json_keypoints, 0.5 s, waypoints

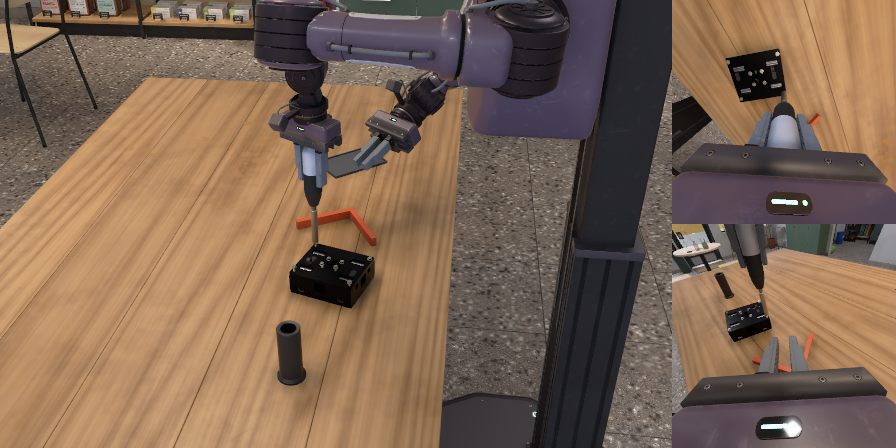R 342 -222 143, 56 72 -41, 79 -61 0, 14. L 414 -43 201, 0 0 -100, 86 -51 0, 35. Base. Camera 144 1197 896, 15 -83 -53, -99 -17 -3
{"right": {"points": [274.8, -307.8, 192.5, 328.3, -211.1, 142.7, 355.3, -232.1, 142.7]}, "left": {"points": [414.0, -42.8, 320.5, 437.1, -56.9, 200.5, 390.0, -29.2, 200.6]}, "base": [0.0, 0.0, 0.000]}

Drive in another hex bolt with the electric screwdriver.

{"right": {"points": [276.1, -306.9, 193.9, 328.7, -210.3, 142.9, 355.9, -231.2, 142.9]}, "left": {"points": [412.9, -42.4, 310.7, 421.9, -48.2, 190.8, 404.7, -38.1, 190.7]}}
